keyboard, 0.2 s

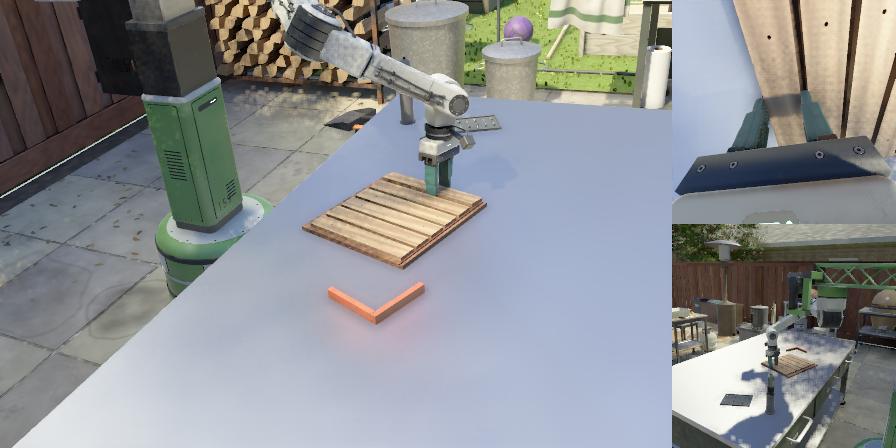R 161 770 1474, -6 100 -7, -68 -9 -73, 41. Base. Camera 1559, -5 50 87, 99 10 0

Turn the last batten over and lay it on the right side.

> q1 z15
